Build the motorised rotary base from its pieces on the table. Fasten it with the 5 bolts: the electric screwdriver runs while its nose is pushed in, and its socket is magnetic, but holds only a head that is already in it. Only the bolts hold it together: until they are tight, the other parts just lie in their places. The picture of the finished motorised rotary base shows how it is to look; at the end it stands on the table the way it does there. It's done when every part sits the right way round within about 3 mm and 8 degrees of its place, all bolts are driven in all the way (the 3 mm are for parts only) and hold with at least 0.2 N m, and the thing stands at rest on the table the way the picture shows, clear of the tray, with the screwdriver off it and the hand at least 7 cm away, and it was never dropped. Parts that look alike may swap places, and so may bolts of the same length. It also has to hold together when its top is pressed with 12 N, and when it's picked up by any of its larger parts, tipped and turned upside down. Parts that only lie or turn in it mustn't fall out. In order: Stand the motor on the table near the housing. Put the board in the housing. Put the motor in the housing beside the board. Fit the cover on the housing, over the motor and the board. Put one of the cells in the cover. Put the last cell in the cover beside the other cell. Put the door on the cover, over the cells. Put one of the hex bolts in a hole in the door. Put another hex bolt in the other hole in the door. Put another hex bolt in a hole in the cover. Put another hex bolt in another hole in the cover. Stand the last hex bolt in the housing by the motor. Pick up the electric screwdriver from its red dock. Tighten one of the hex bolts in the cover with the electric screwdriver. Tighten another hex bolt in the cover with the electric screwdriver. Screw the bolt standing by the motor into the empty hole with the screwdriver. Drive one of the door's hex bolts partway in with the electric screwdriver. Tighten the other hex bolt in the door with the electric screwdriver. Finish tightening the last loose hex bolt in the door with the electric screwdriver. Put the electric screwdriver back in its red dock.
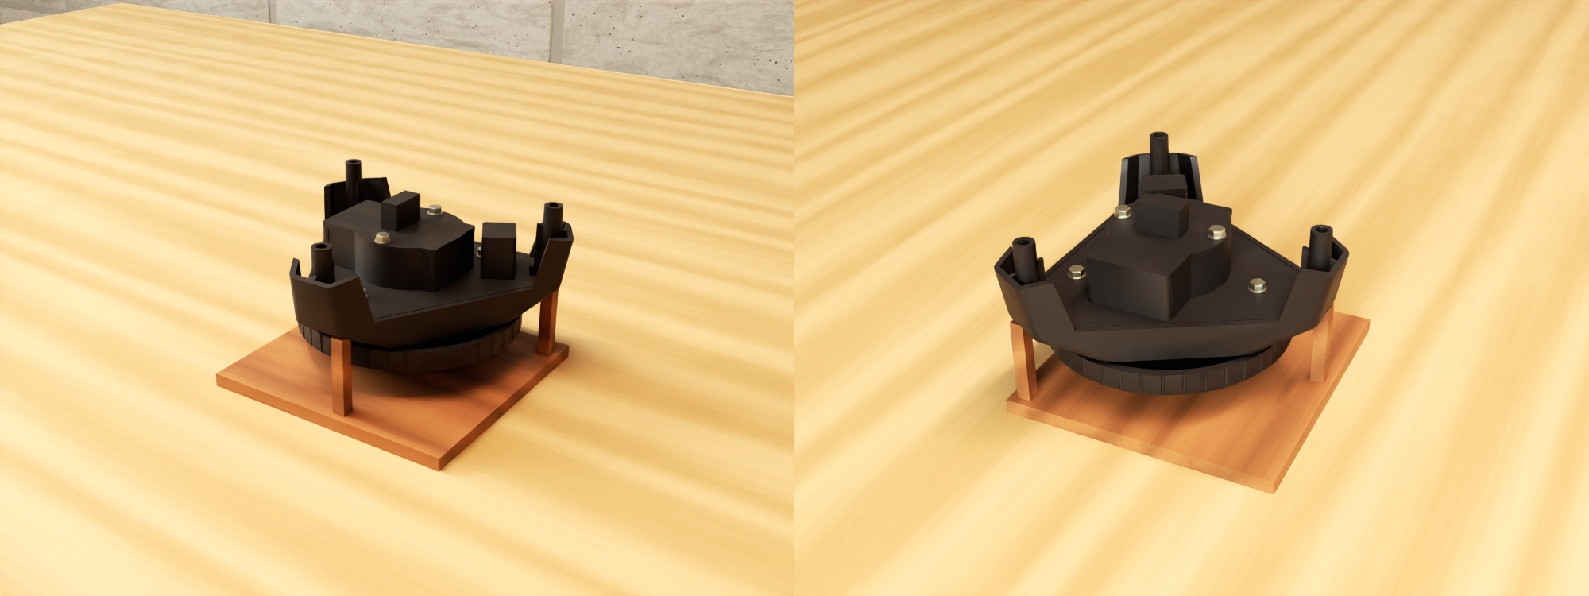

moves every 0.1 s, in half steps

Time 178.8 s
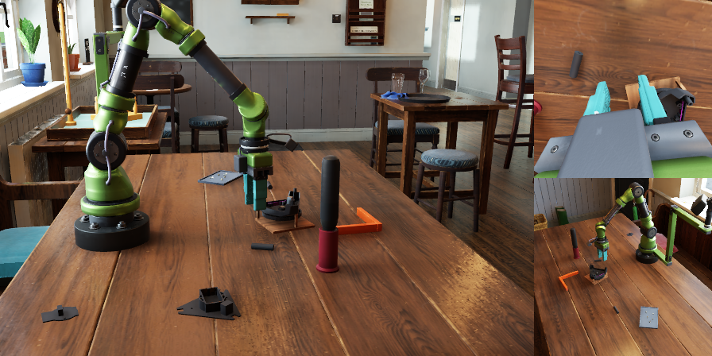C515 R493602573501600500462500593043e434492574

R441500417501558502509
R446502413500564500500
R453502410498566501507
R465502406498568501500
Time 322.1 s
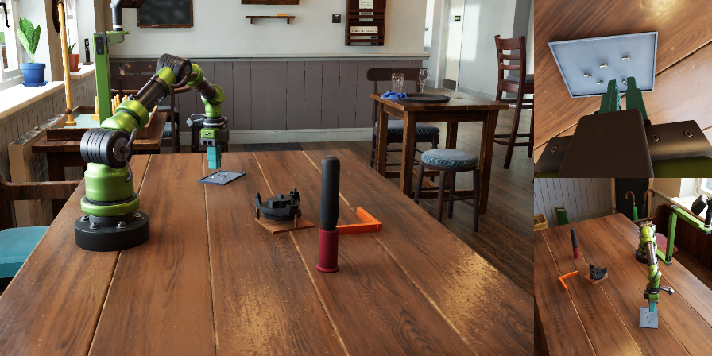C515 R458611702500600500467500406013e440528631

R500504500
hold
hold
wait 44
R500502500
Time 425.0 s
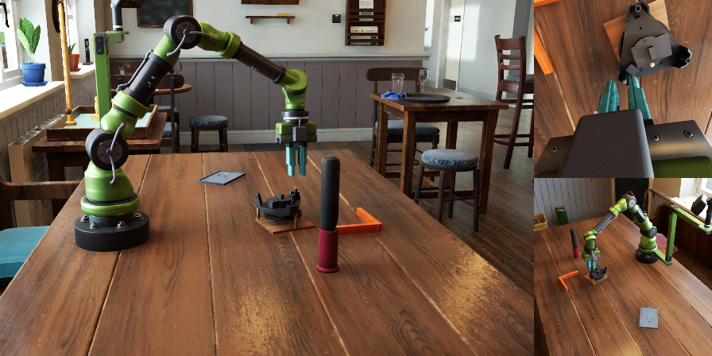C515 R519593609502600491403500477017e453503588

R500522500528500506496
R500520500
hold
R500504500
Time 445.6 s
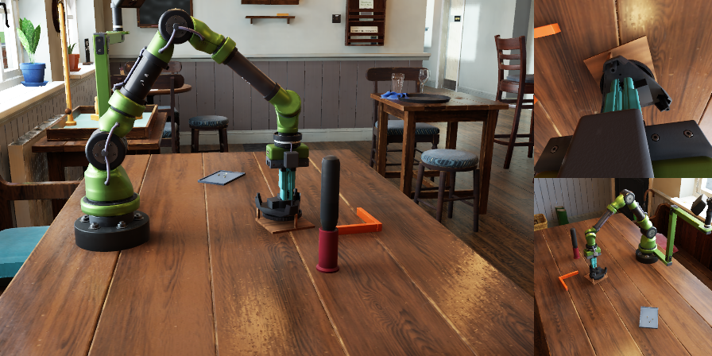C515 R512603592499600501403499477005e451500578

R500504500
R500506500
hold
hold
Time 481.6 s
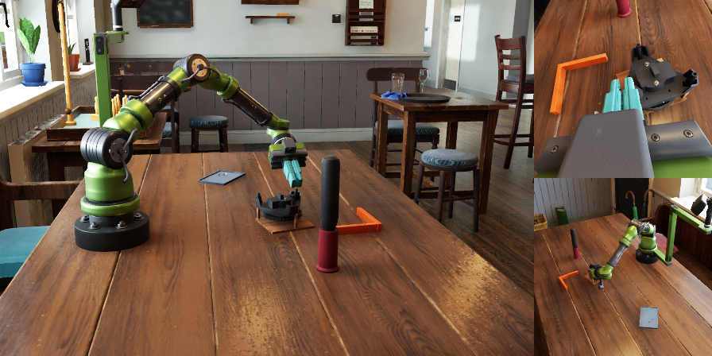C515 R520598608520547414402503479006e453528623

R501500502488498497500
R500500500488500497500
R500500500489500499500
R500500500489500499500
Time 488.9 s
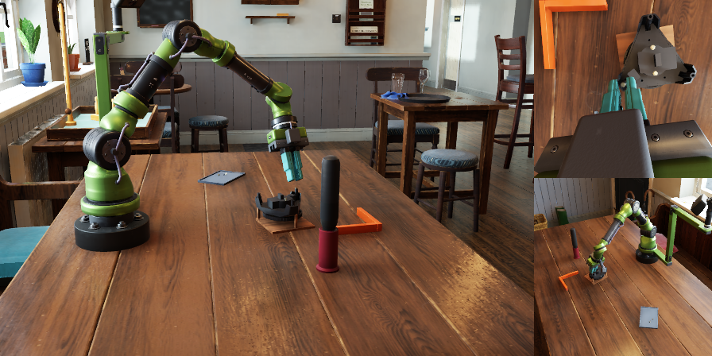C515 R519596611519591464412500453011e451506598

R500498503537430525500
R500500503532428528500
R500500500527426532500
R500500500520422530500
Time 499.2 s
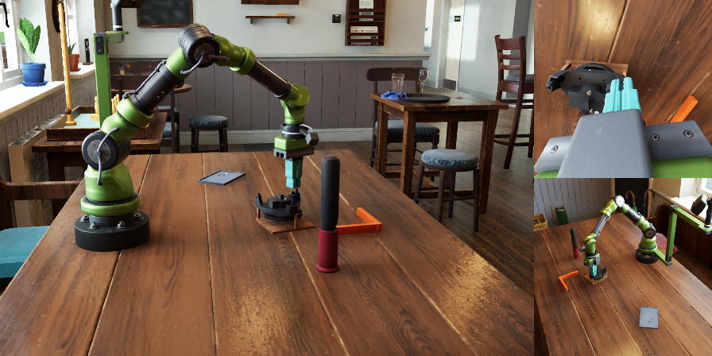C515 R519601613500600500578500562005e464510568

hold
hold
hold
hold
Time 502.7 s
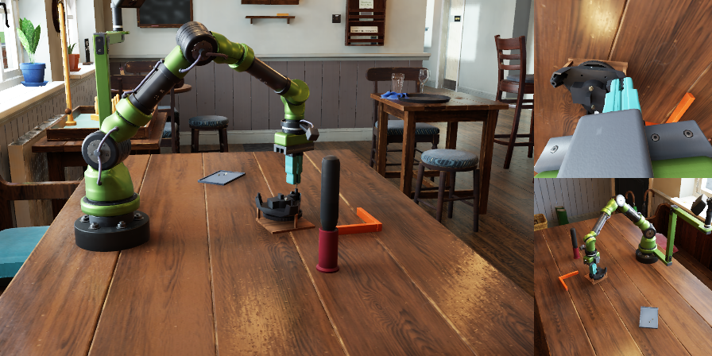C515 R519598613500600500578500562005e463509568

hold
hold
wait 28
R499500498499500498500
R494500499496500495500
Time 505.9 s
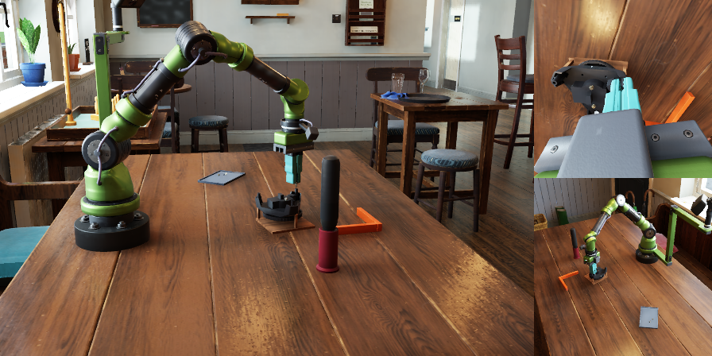C515 R518598613501600500578500562005e463509568

R488500497490500490500
R475500494481500485500
R468504492473500481500
R468512492471500479500e476482534
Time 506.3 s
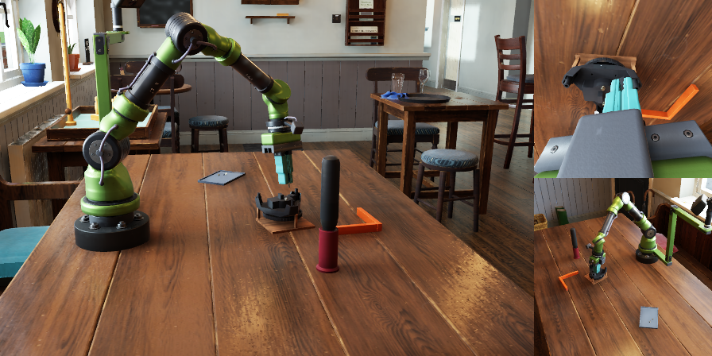C515 R513599612513598484578500562005e457504573

R476522491477500483500
R488528494488500491500
R498528497
R500524497500500500500
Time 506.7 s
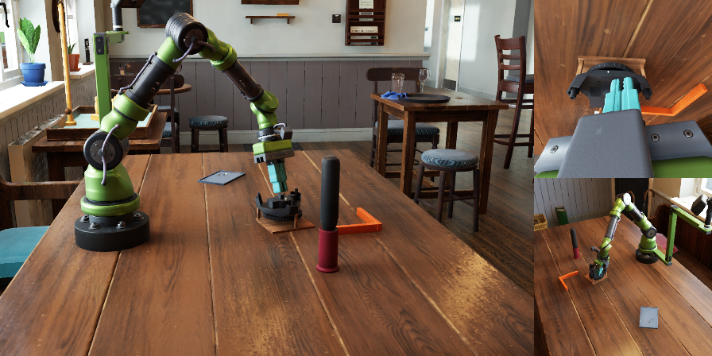C515 R510604611519595476578500562005e457504577

R502516499
hold
hold
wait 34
R500504500
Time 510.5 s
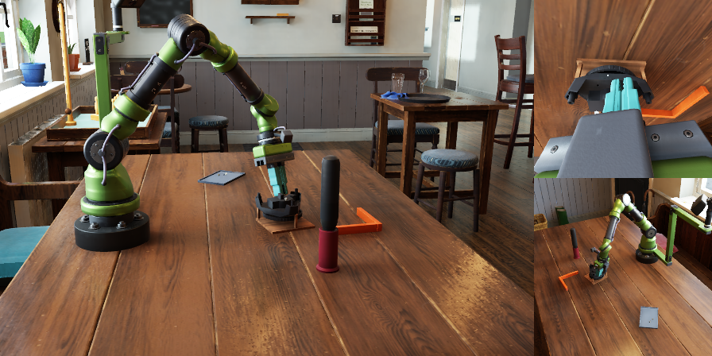C515 R511606610519595476578500562005e458505577

R502508499
R502510499
R500508500
hold
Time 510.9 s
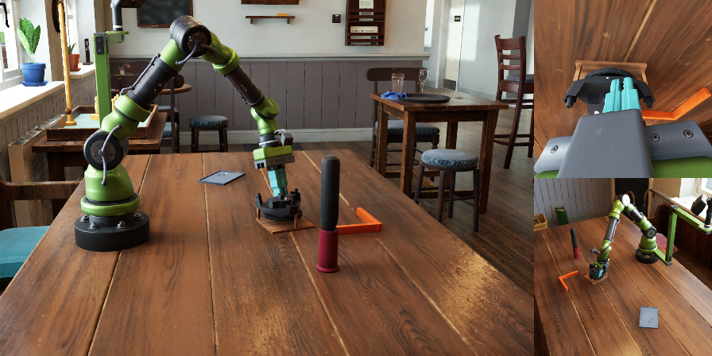C515 R511608610519595476578500562005e459506578

R498502501
R500502500505500504500
R501500502510500507500
R503498500512500509500
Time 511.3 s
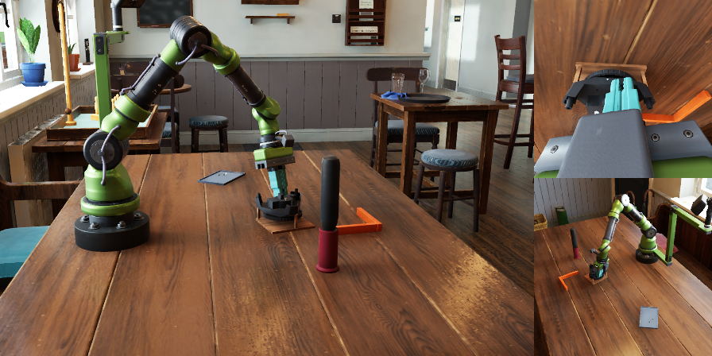C515 R511608611517597480578499562005e459506576

R502498499512500509500
R500498500512500509500
R500500500510500507500
R500500500509500508500
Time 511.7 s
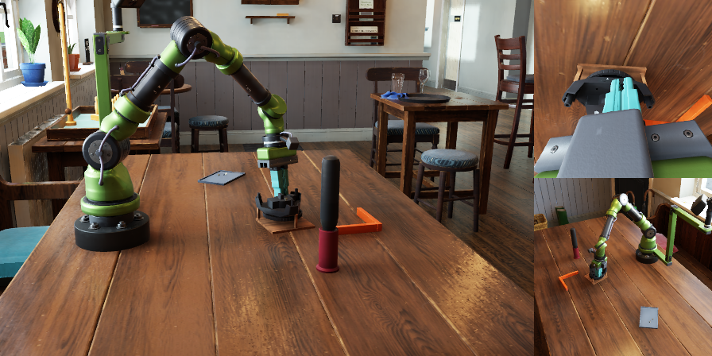C515 R511608610510599488578499562005e460506572

R502500499509500508500
R502502499
R500504500
hold
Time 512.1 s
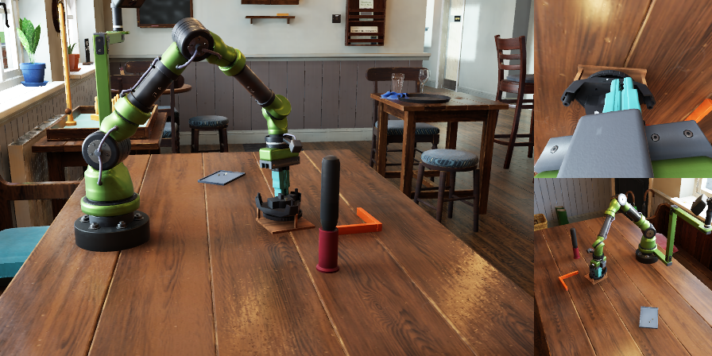C515 R511608610507599492578499562005e461507570

hold
hold
hold
hold
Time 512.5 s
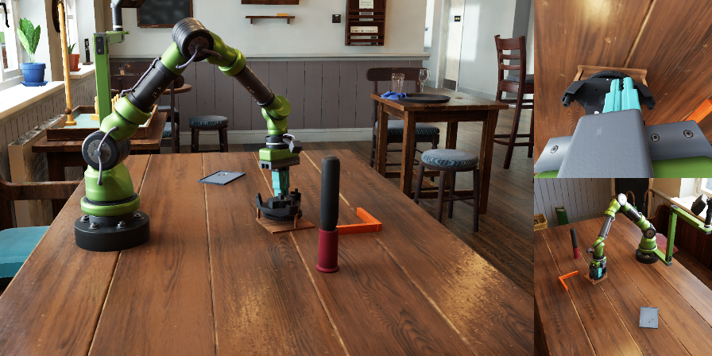C515 R511608610507599492578499562005e461507570

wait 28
R500500500500500500515
R500500500500500500505
hold
hold
hold
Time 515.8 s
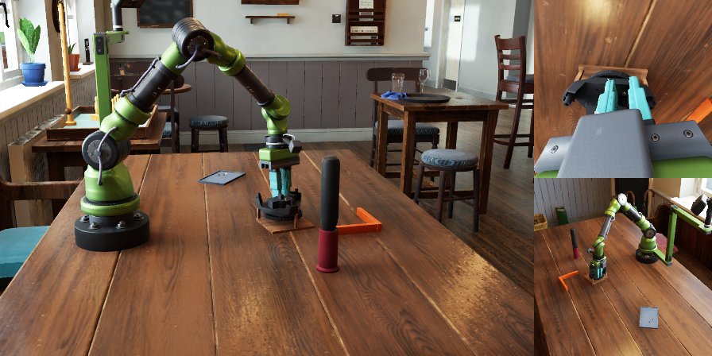C515 R511608610507599492578500562018e461507570

hold
hold
hold
hold
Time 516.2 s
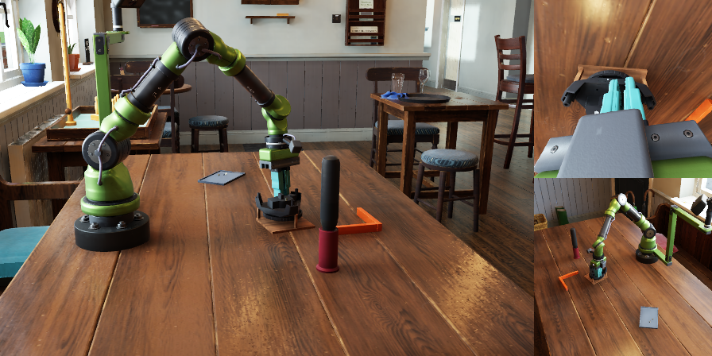C515 R511608610507599492578499562009e461507570

hold
hold
hold
hold
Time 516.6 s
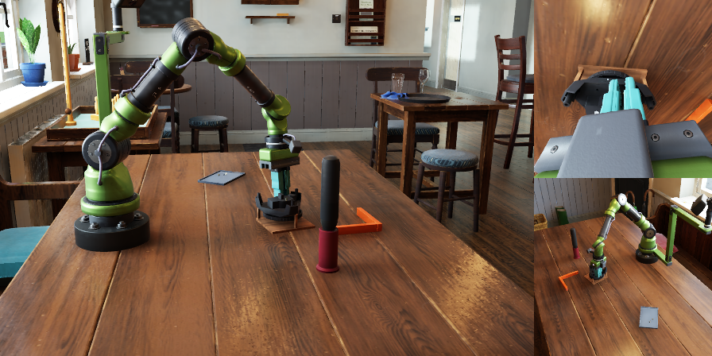C515 R511608610507599492578499562009e461507570

hold
hold
hold
hold
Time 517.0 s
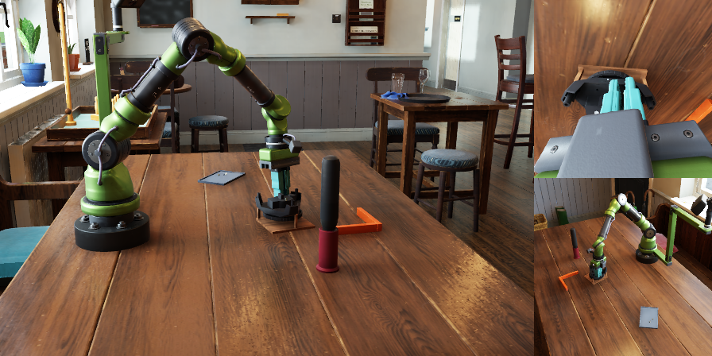C515 R511608610507599492578499562009e461507570

hold
hold
hold
hold
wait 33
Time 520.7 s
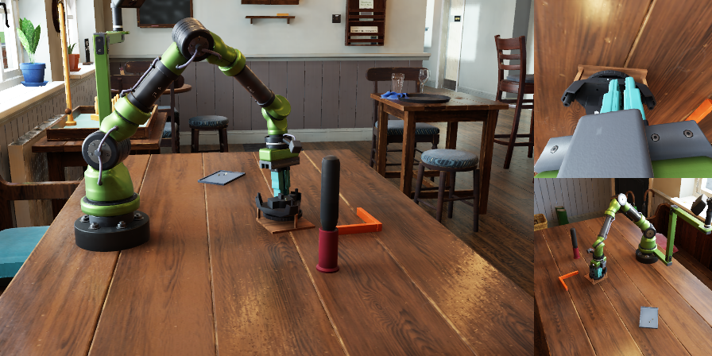C515 R511608610507599492578499562009e461507570

R500492500
R500482503
R495482514500502500500
R489490529500504500500
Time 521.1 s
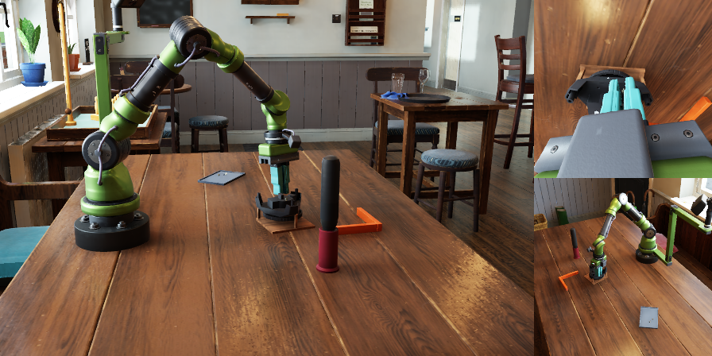C515 R510605612507599492579499561009e460506570

R479496551501514502500
R470498573504528502500
R466498587505538504500
R465498595505542504505
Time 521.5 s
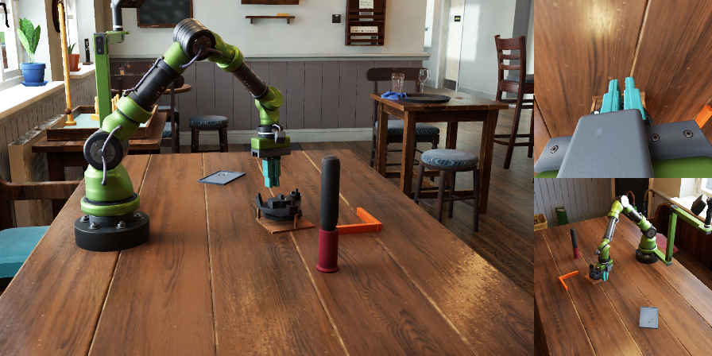C515 R504604629503600494591500542009e461507578

R463498599507542502500
R461500598507542502500e508518550
R461500598506542501500
R461502598506542501500
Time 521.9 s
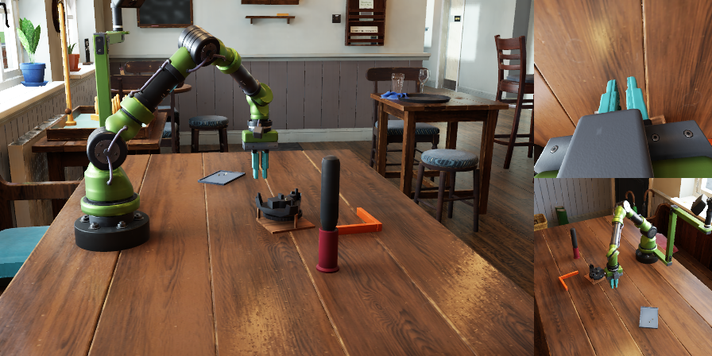C515 R495604651501600497599500511014e462511590

R461502598506544501500
R463500599507544500500
R463498599507542500500
R461498598506542498503
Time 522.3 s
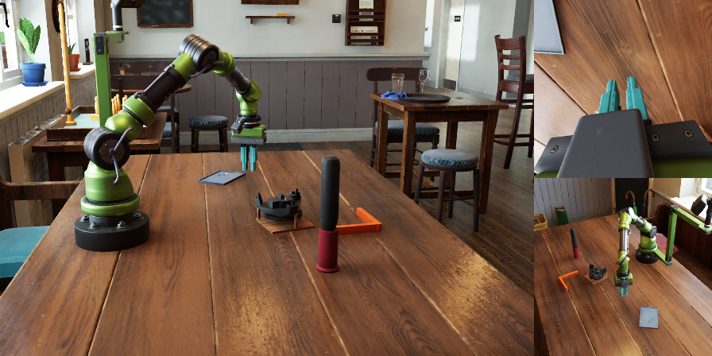C515 R487604672500600501598500478014e460516604

R461500598506542498500
R463500596508542497500
R463500596508542497495
R463502596506542498500
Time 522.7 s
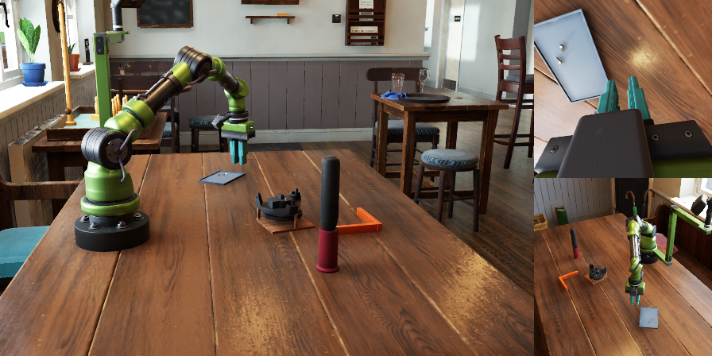C515 R478605694503600505585500448017e454523618

R463506596505542496500
R465510595506542495500
R469518584505534496500
R475526569503522498500
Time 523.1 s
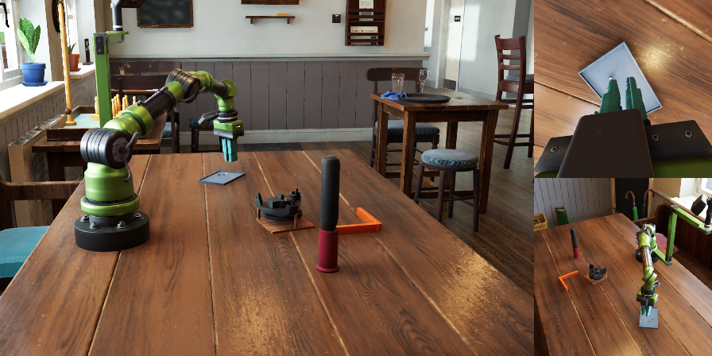C515 R470608713507600506568499426012e445538634

R484528545503512498500
R491520522502504499500
R499510508
hold
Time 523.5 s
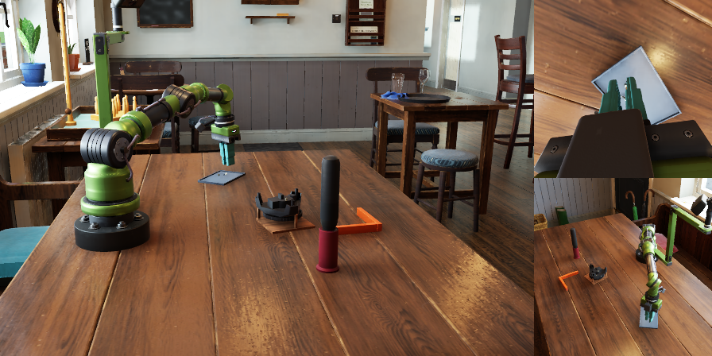C515 R469611717508599506565499424012e441549640

hold
R500500500
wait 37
R500502500
R500512497500504500500
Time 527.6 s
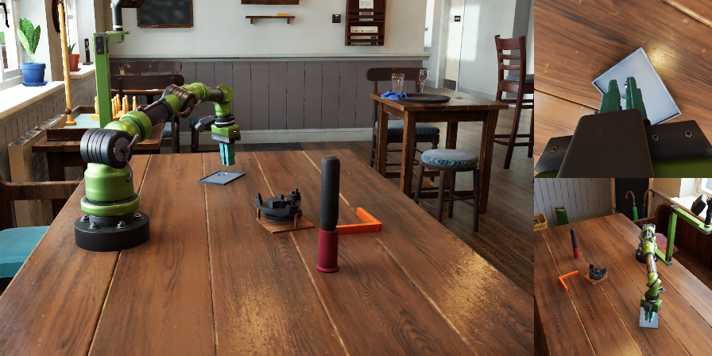C515 R469612717508599506565499424012e441549640

R499524496500510500500
R499528496500510500500
R498530494500508500500
R499526496
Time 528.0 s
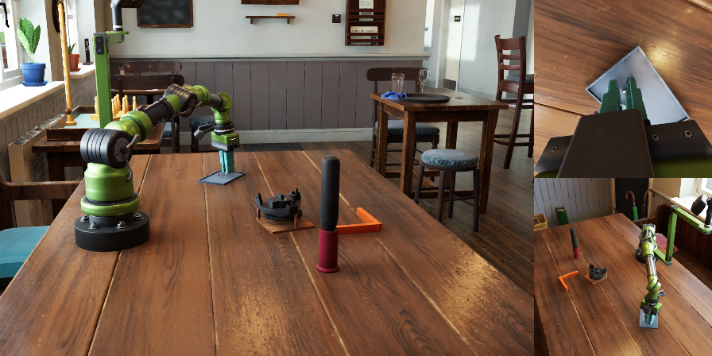C515 R468618716509599506560499420012e442549640

R502516499
hold
hold
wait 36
R500500500500502500496
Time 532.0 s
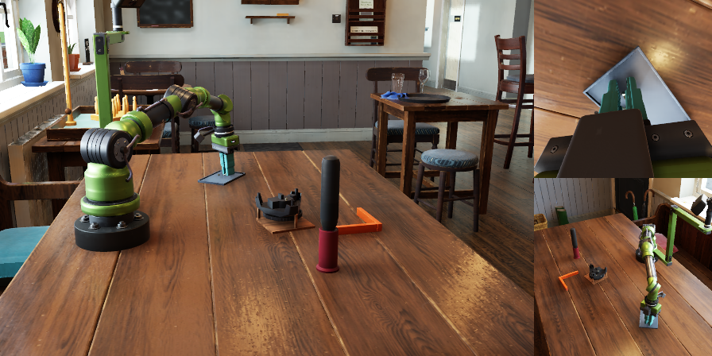C515 R468620716509599506560499420012e442549640

hold
R500500500500500500500
R500500500500498500497
hold
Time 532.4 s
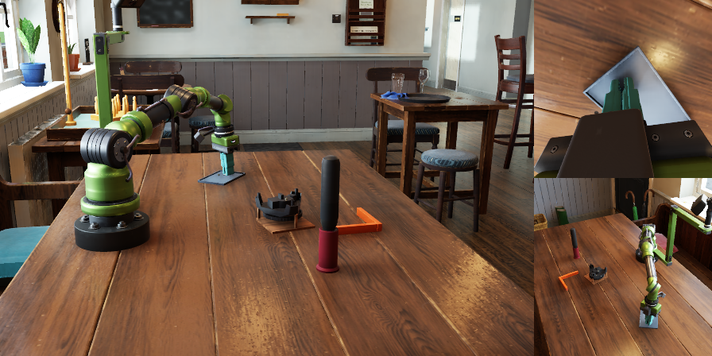C515 R468620716509599506560499420006e442549640

hold
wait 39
R500496500
R502486499
R507480490502502499500
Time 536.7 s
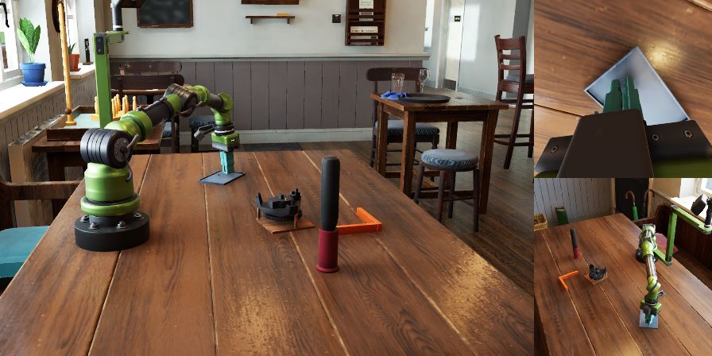C515 R469618716509599506560499420006e442549639

R515484473502506499500e525454473
R522488453502516496500
R530486431504532492500
R538484415505542491500
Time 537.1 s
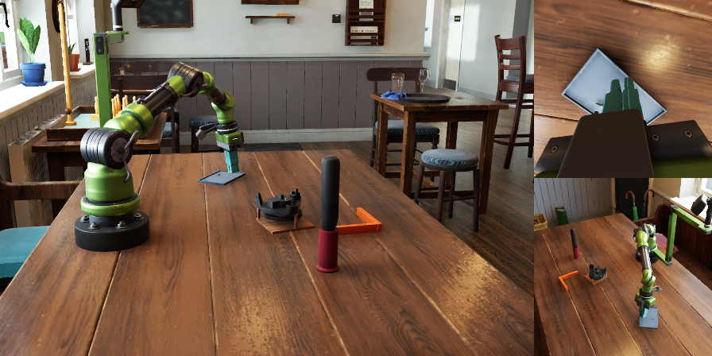C515 R474614704514599507545500410006e448534631

R542484407505546491500
R544484403503550488500
R544484403501552489500
R545482405500550487500
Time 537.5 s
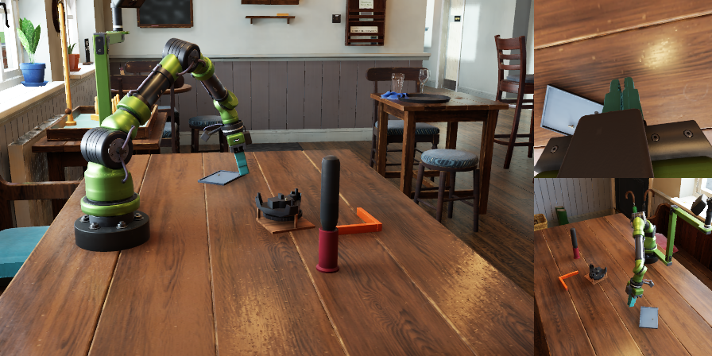C515 R484611683525597502508500400006e447518619

R548482405499550486500
R547482403497552487500
R546482402497552487500e492472470
R546482402495550486500
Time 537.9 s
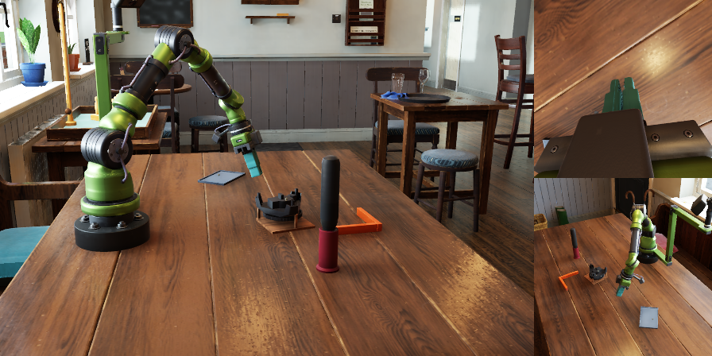C515 R494607661534594490470500405006e444510612

R547484403493550488500
R547484403493552488500
R546482402493552488500
R546482402491550489500
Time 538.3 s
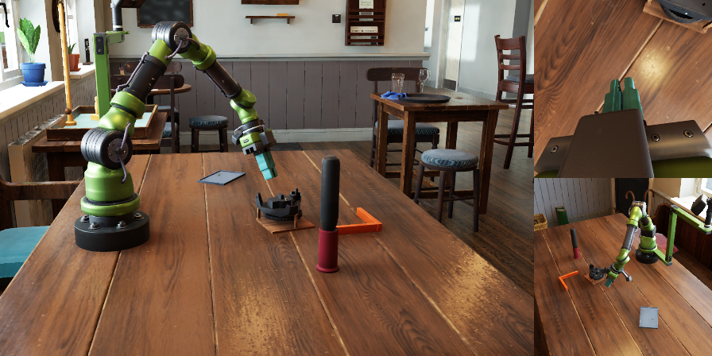C515 R505603640535589472436501423006e444507608

R547482403490550490500
R547482403488550491500
R545482405488550491500
R543484414490544493500
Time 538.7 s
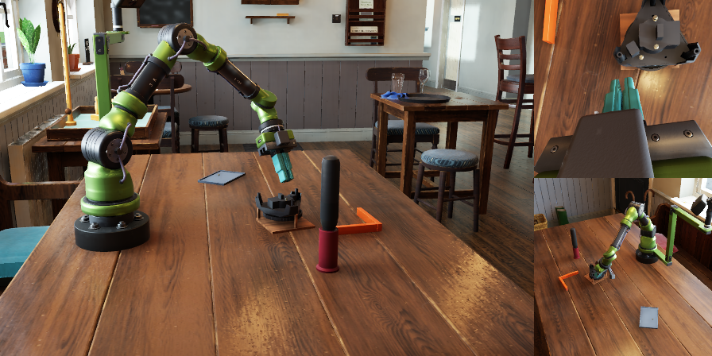C515 R515599619526584453412501453006e447508607

R538486425491536495500
R527490444493524498500
R516494465
R508498484
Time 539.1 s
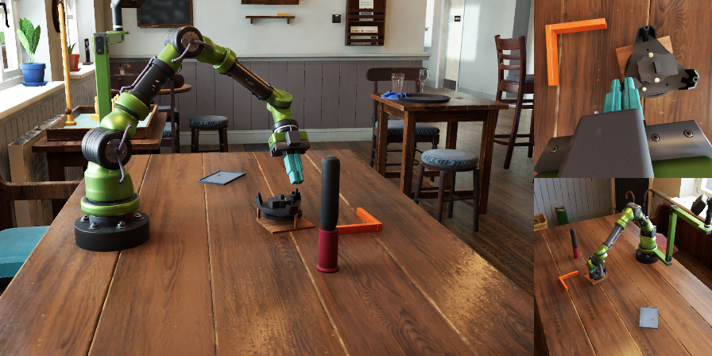C515 R520597608520582446406500466006e451510606

R502498493
hold
R500500500
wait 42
R501500502493500498500
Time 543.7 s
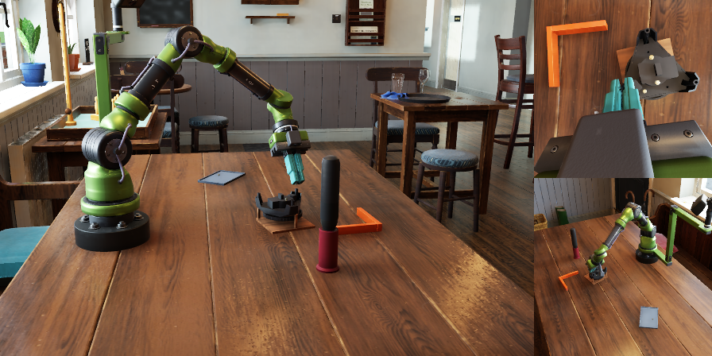C515 R520597608520582446406500466006e451510605

R501500502484500495500
R501502502477500493500
R500502503473500491500
R498502504473500491500
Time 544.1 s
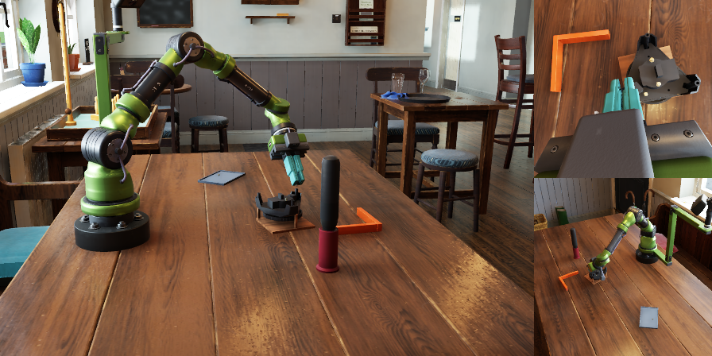C515 R520597608524571434406500466006e451514612

R500502503473500491500
R500502503475500491500
R500502503480498493500
R501504502486498495500
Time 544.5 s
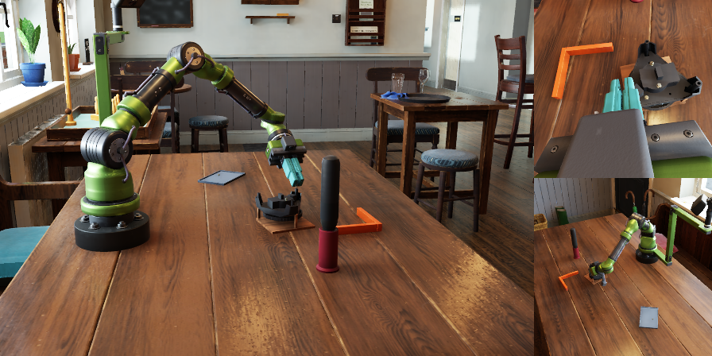C515 R520598609528556422406499465006e450521620

R500506500
R499504498
R500506497
R499506496498500501500
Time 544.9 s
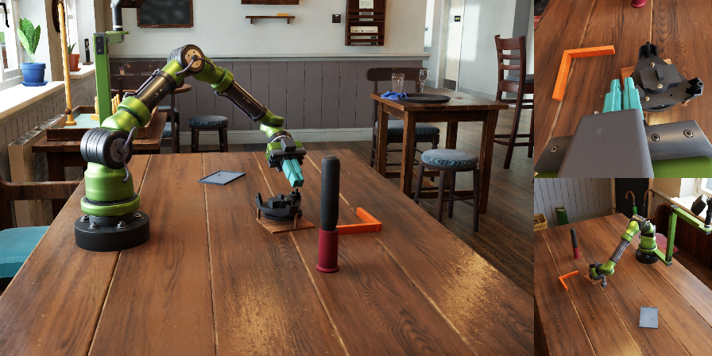C515 R521598609529554421406500465006e450522621

R499504496497500500500
R500504497493500498500
R500504497490500497500
R500502497489500496500
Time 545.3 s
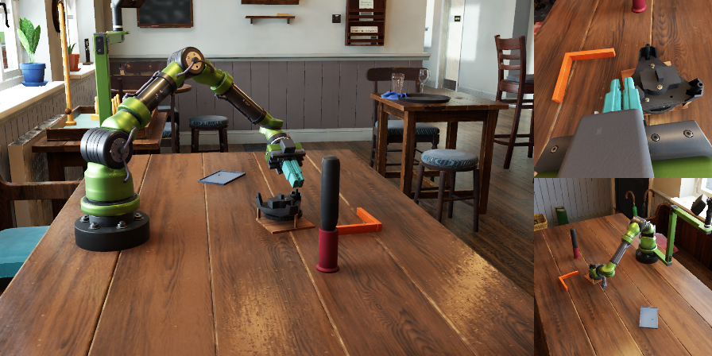C515 R520598608530549418406499465006e449524623

R500502497489500496500
R502502499486500495500e506518511
R502502499486502495500
R502502499489500496500
